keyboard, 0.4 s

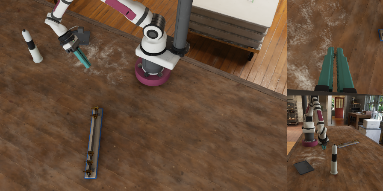R -268 1028 850, 51 79 -36, -18 -31 -93, 6. Camera 1848, -1 84 55, 100 1 0

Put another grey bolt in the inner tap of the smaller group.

> d28 r9 s84 k2 e5 l17
